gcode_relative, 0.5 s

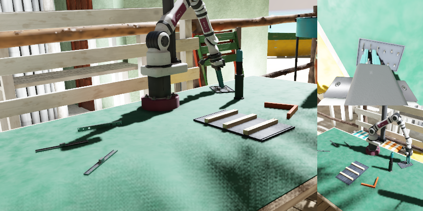R -45 442 19, 10 20 -98, 90 -44 0, 12. Camera 1165 -851 396, -78 56 -26, 60 80 -5

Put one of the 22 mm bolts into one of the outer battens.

G91 G1 X0.0 Y-0.4 Z-1.6 A0.0 B0.0 C0.0 S0.0
